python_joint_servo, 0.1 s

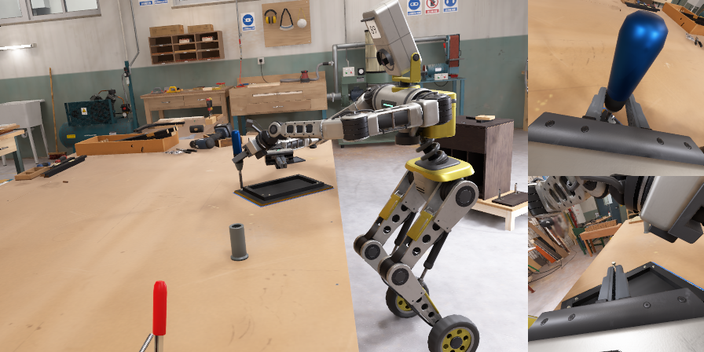R joints 52 34 -58 76 -40 53 -85, 528 -30 100, 8 99 -12, 100 -8 0, 2. L joints 85 5 -90 55 -112 29 21, 686 -91 134, 66 -55 -52, -64 -77 0, 34. Torso joints 291. Base. Camera 937 1622 521, -19 -95 -26, -97 22 -8
right.servo_j([0.912, 0.600, -1.009, 1.320, -0.695, 0.923, -1.482])
right.gripper.move(0.002)
left.servo_j([1.489, 0.091, -1.577, 0.957, -1.949, 0.508, 0.372])
left.gripper.move(0.034)
torso.move(0.291)
base.move(0.000, 0.000, 0.000)

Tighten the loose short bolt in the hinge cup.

right.servo_j([0.912, 0.601, -1.009, 1.323, -0.695, 0.921, -1.482])
right.gripper.move(0.004)
left.servo_j([1.497, 0.094, -1.574, 0.963, -1.947, 0.514, 0.373])
left.gripper.move(0.024)
